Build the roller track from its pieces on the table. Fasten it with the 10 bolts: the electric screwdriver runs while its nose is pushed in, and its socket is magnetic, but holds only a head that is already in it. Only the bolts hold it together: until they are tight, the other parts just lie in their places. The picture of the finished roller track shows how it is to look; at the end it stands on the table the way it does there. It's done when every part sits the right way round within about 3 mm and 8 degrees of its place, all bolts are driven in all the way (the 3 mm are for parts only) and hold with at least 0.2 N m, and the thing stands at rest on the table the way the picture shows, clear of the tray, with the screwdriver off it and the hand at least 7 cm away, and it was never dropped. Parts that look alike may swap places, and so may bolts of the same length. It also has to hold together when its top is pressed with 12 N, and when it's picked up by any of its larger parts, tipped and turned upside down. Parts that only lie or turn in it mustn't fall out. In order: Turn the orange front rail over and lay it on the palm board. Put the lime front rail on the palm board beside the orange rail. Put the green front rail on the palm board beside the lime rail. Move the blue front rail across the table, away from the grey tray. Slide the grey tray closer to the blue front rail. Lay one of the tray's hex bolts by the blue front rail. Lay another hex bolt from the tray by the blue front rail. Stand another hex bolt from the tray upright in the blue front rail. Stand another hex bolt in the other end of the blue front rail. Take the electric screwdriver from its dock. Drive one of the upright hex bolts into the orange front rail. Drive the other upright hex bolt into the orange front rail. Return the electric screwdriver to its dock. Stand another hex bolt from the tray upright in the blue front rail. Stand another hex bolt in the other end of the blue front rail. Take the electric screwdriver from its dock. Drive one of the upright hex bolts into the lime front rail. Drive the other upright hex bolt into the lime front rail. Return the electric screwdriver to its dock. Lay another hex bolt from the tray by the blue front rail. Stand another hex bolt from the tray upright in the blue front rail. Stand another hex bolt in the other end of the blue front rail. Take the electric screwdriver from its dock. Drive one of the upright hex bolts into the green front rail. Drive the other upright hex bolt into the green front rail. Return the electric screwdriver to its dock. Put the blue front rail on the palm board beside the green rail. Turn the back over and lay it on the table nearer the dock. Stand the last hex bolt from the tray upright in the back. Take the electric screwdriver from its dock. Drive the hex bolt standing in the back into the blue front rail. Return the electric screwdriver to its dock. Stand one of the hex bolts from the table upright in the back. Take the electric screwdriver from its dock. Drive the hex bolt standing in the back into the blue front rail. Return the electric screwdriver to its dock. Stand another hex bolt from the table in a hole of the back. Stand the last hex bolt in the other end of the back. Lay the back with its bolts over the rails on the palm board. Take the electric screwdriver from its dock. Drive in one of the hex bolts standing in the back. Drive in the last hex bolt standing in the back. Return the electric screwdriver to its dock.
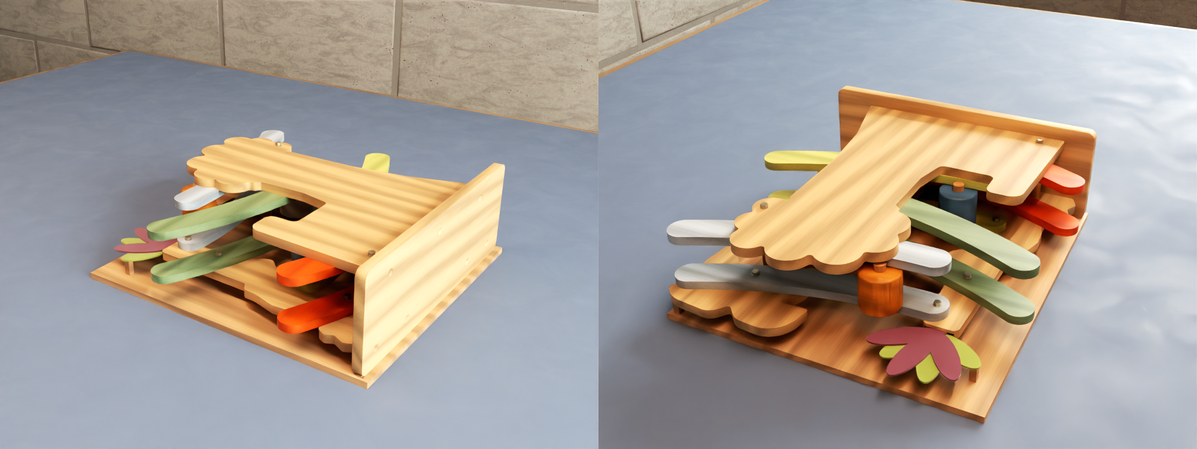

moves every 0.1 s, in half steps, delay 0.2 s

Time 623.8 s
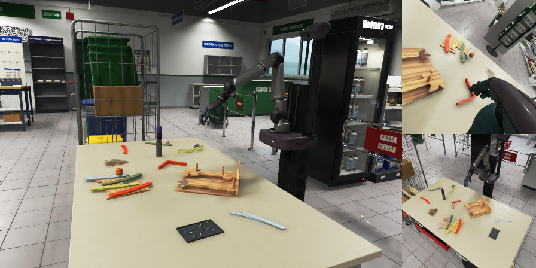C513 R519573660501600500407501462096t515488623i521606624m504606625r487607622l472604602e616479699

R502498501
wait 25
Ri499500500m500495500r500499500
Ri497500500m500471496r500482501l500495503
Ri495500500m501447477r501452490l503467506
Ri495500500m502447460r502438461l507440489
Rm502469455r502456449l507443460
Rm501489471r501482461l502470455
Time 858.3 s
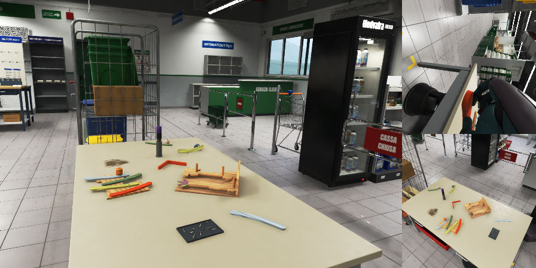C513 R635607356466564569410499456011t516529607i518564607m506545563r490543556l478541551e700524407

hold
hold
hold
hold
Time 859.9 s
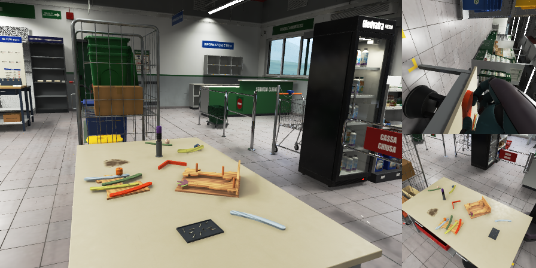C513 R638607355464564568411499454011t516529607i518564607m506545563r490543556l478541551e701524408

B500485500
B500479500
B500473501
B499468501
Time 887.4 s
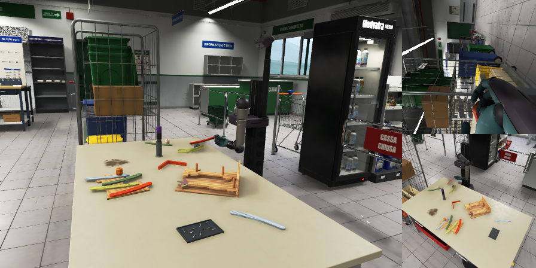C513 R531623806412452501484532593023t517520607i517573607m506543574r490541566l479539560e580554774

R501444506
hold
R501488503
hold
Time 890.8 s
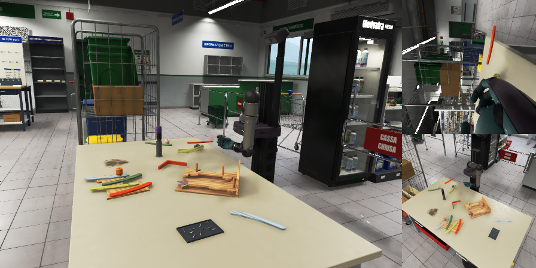C513 R531605714412452502485532593023t517520607i517573607m506543574r490541566l479539560e581536686

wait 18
Re524502497
Re544504495
Re555504493
R504500505497502498500
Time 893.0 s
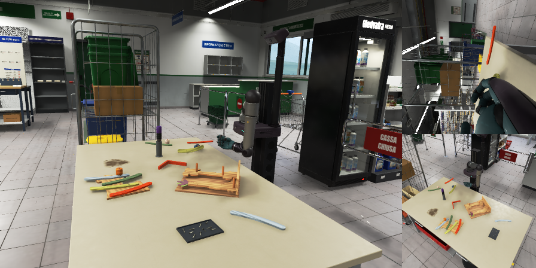C513 R531605714412452502485532593023t517520607i517573607m506543574r490541566l479539560e584536686

R505504511493504496500
R502510518486510493500
R497514527481514490500
R486518539472516484500
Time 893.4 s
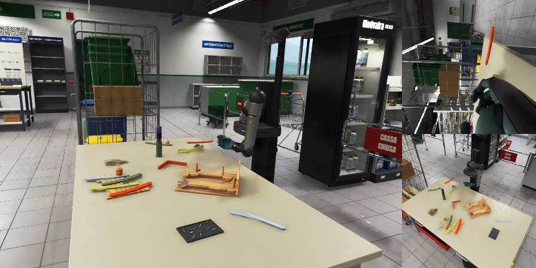C513 R531606716412454506487536593023t517520607i517573607m506543574r490541566l479539560e588536685

R476522551466518482500
R464524562463518480500
R455524569463518480500
R450524572460518481500
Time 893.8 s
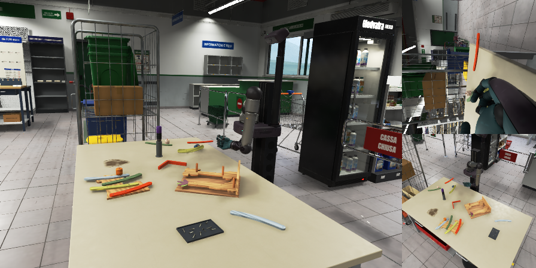C513 R527610724409465522501553585023t517520607i517573607m506543574r490541566l479539560e581529689

R450524572460518481500
R453522572459516483500
R456520571460514481500
R460518572457512481500
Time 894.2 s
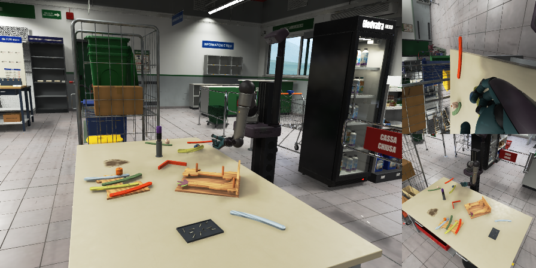C513 R519615737409482538515570570023t517520607i517573607m506543574r490541566l479539560e570520696

R464518572457512481500
R470518571456512483500
R474516569458512484500
R478514567458510484500
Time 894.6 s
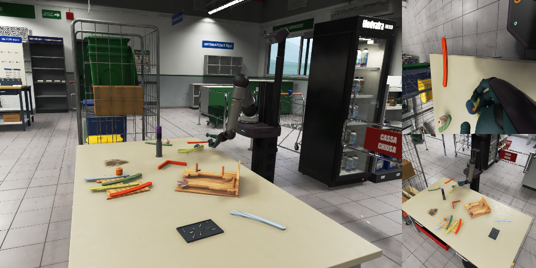C513 R512619749412501547527583549023t517520607i517573607m506543574r490541566l479539560e562511706

R481510562456510483500
R484504557455510485500
R489502553455510485500
R492500552457510486500
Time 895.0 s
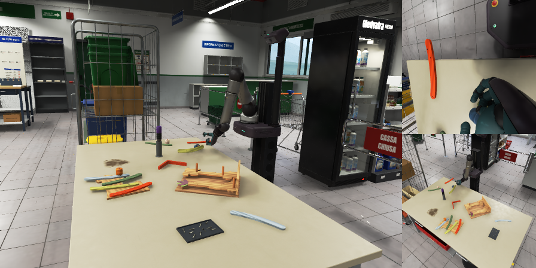C513 R509622760416522550537590524023t517520607i517573607m506543574r490541566l479539560e557502718

R495500552456510488500e490454592
R496498550456510488500
R500494548456510488500
R502490544457510489500e507466577
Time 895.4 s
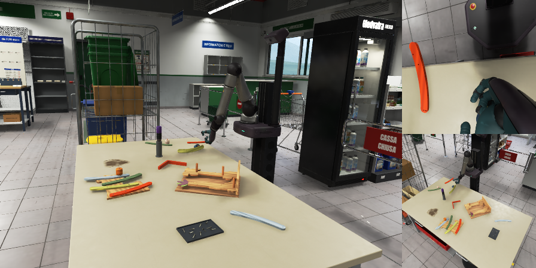C513 R508624768421541546545589498023t517520607i517573607m506543574r490541566l479539560e555493733

R504490541456510490500e515480536
R505488539455510492500
R507486536455510492500e506490523
R510486535455512492500
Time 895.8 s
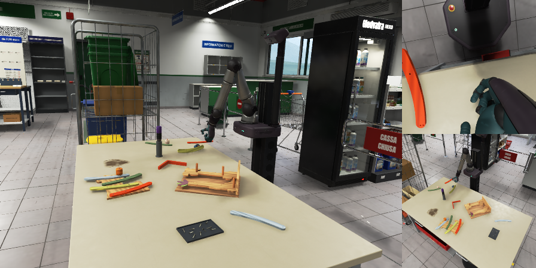C513 R508623775427556538549583472023t517520607i517573607m506543574r490541566l479539560e557489743

R511486534455512492500e493490551
R513484535455514492500
R513482535455514492500
R515482532457516493500
